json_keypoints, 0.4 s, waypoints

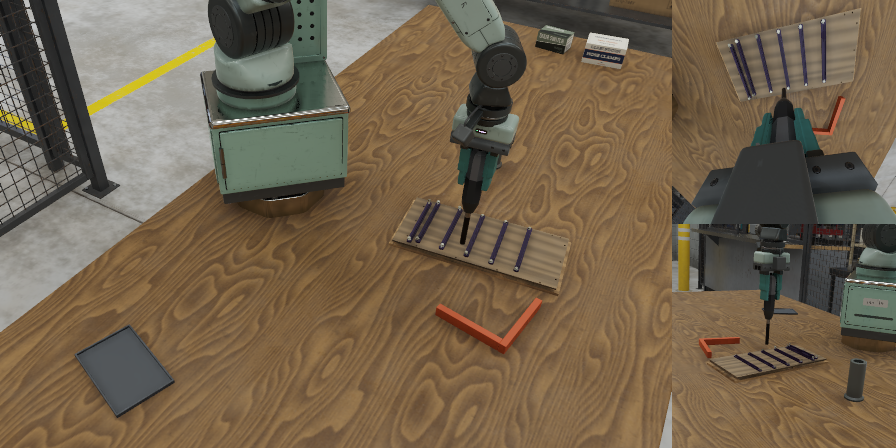R 294 296 188, -1 1 -100, 62 78 0, 30. Camera 1068 -148 809, -74 19 -65, 24 97 1
{"arm": {"points": [295.4, 295.1, 308.2, 278.1, 276.4, 188.3, 309.3, 315.4, 188.1]}}

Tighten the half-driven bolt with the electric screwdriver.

{"arm": {"points": [304.9, 300.9, 299.6, 296.9, 293.9, 179.6, 309.4, 309.6, 179.5]}}
